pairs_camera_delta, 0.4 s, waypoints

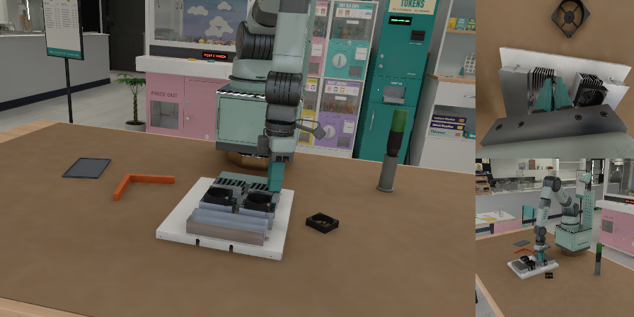R 86 60 898, -6 94 33, 11 34 -94, 9. Camera 428, 7 -94 -33

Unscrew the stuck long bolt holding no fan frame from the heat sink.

rotation rx=+0.0 ry=+0.6 rz=+0.2 grip=-9
